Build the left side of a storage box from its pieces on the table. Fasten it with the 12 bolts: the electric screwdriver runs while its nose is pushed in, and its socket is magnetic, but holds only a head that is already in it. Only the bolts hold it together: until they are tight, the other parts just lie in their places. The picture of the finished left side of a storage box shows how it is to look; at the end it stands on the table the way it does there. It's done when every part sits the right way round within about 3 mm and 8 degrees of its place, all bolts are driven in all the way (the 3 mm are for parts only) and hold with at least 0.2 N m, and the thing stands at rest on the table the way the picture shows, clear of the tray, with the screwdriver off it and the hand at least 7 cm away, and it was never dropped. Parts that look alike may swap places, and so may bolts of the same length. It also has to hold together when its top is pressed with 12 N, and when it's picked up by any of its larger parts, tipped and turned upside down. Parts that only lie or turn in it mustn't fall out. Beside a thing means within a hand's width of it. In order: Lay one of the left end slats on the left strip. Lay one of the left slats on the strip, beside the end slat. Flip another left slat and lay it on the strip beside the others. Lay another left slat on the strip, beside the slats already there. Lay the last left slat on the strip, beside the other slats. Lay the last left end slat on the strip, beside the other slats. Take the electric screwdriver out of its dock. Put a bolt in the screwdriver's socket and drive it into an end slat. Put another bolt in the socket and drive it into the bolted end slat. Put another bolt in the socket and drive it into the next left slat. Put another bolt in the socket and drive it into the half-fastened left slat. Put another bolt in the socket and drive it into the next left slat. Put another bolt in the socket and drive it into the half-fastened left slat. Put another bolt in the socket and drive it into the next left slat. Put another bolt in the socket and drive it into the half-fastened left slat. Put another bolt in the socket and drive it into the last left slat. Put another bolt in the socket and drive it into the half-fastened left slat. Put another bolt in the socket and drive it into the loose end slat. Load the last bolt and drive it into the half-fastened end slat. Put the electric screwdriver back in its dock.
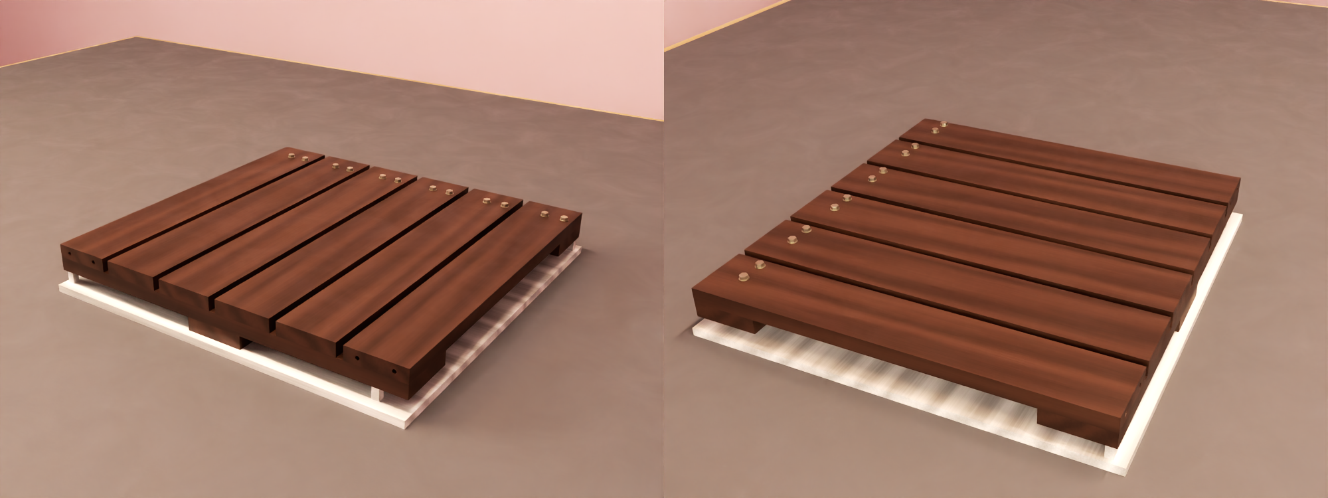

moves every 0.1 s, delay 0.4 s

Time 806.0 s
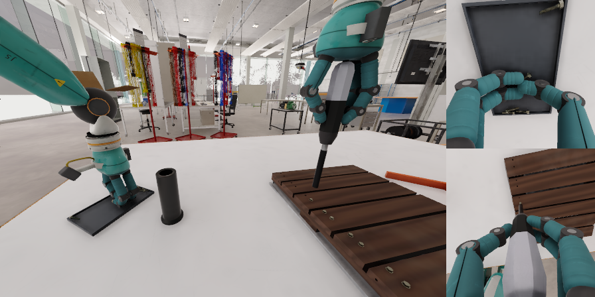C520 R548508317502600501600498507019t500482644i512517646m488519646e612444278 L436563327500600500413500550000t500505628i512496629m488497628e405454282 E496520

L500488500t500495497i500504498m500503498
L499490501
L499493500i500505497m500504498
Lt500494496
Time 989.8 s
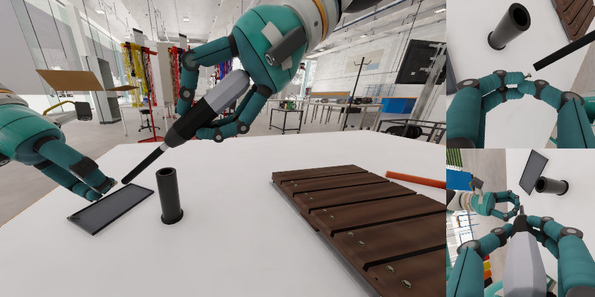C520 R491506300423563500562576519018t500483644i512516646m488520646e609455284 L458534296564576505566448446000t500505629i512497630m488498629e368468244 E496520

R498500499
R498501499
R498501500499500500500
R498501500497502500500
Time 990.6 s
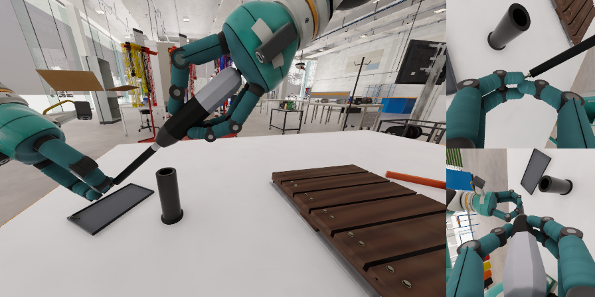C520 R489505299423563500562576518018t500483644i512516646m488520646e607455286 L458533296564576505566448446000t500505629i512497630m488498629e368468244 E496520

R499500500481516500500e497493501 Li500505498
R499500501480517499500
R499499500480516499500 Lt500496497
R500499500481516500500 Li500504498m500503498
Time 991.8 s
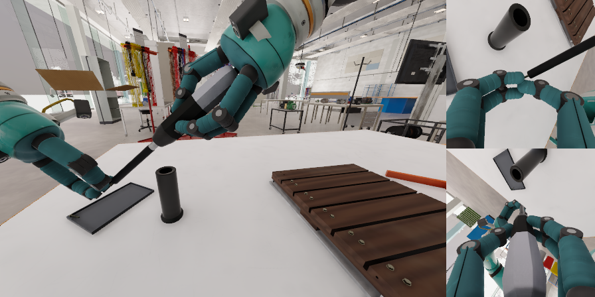C520 R488506303424565501547556432018t500483644i512516646m488520646e604451291 L457534301564576505566448446000t500504629i512496630m488498630e367468248 E496520

hold
hold
hold
hold
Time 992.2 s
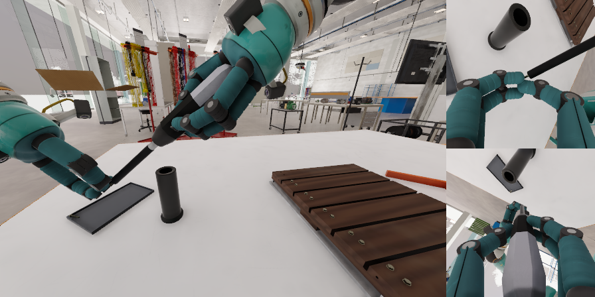C520 R488506303425566501538545419018t500483644i512516646m488520646e604450291 L457533301564576505566448446000t500504629i512496630m488498630e367468248 E496520

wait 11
Lt500498498i500502498m500501499
Rm500476489 Lt500502499i500498499m500497500
Lt500506500i500495500m500494500
Lt500506501i500494501m500494501
Li500495501
Lt500504501i500495501m500496501
Li500497500m500497500
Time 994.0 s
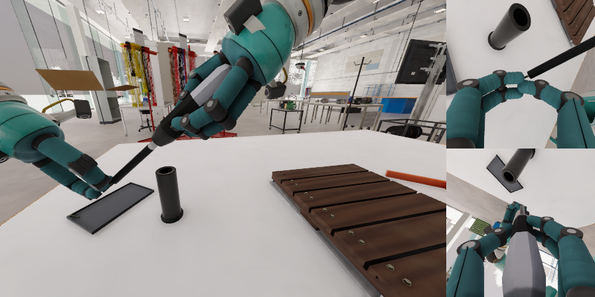C520 R488506303425566501538544419018t500483644i512516646m488520646e604450291 L457534301564576505566448446000t500505629i512496630m488497630e367468248 E496520

hold
hold
Lt500501500i500499500m500498500
Lm500499500
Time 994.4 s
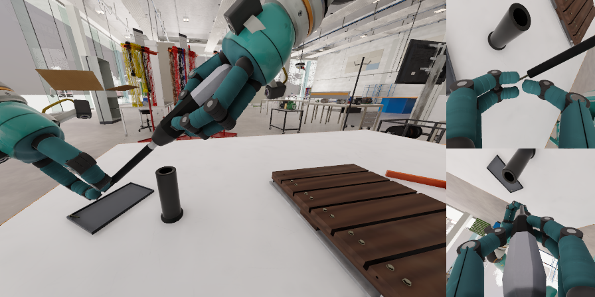C520 R488506303425566501538545419018t500483644i512516646m488520646e604450291 L457534301564576505566448446004t500511629i512490631m488491631e367468248 E496520

R501499500
R504497500 L497497500
R508495501501499499500 L494494500501501501500t500503500i500497500m500497500
R514493505503497497500 L488494503504505504500
R519492510505495495500e509493491 L482497508508510507500t500503500m500497500
R524493516508492491500 L475503515514518512500t500507500i500493500m500493500
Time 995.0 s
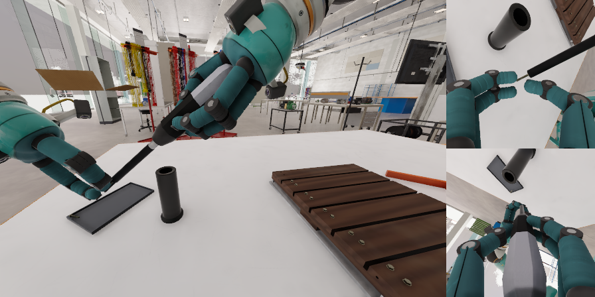C520 R488506303424566501538545419018t500483644i512516646m488520646e604450291 L457533301564576505566448446009t500513630i512488631m488488631e368468248 E496520

R527495521510489487500 L470510521518525517500t500503500i500497500m500497500e504497508
R530497526511487485500 L467516524520531520500t500509500i500490500m500490500
R531497529512486484500 L465519526520535522500t500502500i500498500m500498500
R532499528511485484500 L464522526518538524500t500509501i500491500m500491500
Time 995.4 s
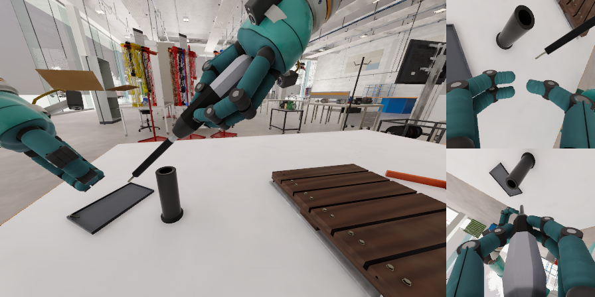C520 R495503307428570501545547424018t500483644i512516646m488520646e607448288 L450532303559581505563458435015t500517630i512485631m488485631e367466247 E496520

R531497528510484484500 L465519527516539524500t500501500i500499500m500499500
R531497529509483483500 L468518525512536522500t500509500i500491500m500491500
R531496529509482483500 L471516522508531520500t500501500i500499500m500499500e509503515
R532497528508482483500 L478511517505523515500t500507502i500491504m500491504
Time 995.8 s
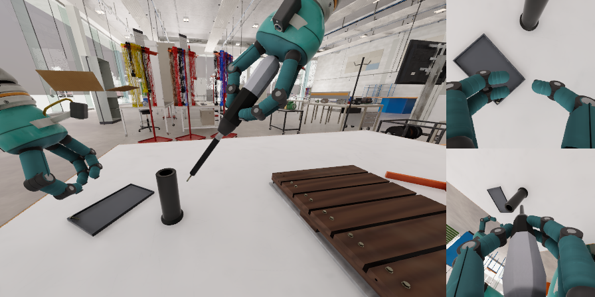C520 R509503314446584501569545443018t500483644i512516646m488520646e609446282 L436540309535593508529497404029t500523630i512478631m488478631e369467247 E496520

R533499527506482483500 L487506511503515510500t500508508i500485514m500485514
R532499527505482483500 L494504505502507505500t500514513
R530499526504482484500 L498501501501502502500t500511511
R525502523503485486500
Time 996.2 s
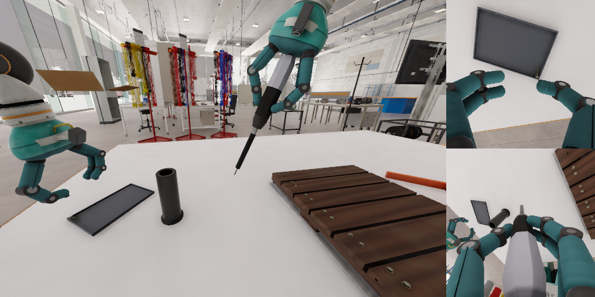C520 R524502326467595502590531469018t500483644i512516646m488520646e606444284 L422547320510599512477514404041t500529630i512472631m488472631e373469254 E496520

R519506518502488489500 Lm500500501
R513509512501492492500
R508511506501495495500
R504510502
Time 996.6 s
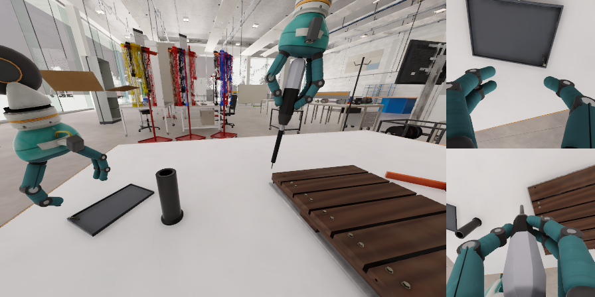C520 R538502337490600502599510496018t500483644i512516646m488520646e601443287 L419549322504599513467514407070t500543643i512457645m488457645e375470256 E496520

R501507501
hold
hold
R500499499 L500500500
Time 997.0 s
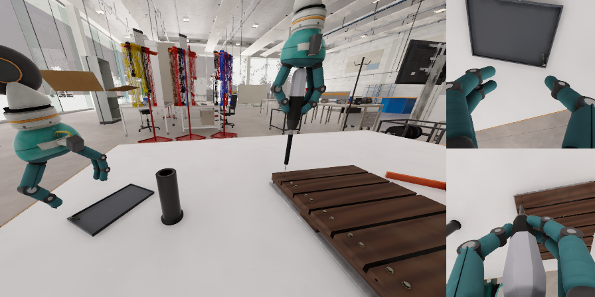C520 R543507342500600502600500507018t500483644i512516646m488520646e597444289 L419549322504599513467514407071t500544644i512457645m488457645e375470256 E496520

hold
hold
hold
hold
